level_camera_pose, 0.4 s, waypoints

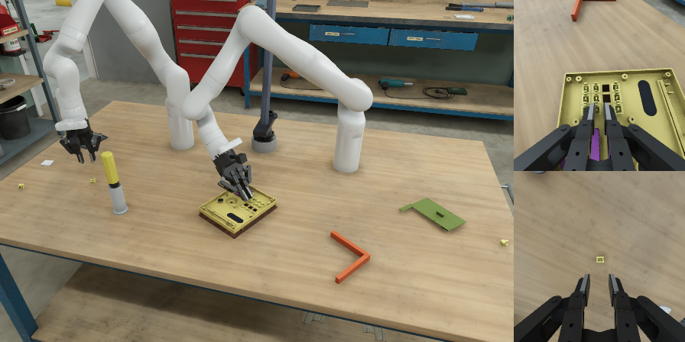R -588 703 1155, 0 100 1, -98 0 -20, 28. L -45 759 1015, 50 73 -46, -70 3 -71, 12. Camera 812, -1 55 83, 100 1 0
R353676539500600501402500480028 L489690504550573454430503429012

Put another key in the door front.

R353677538500600501402500479028 L489689504550574454430504429012
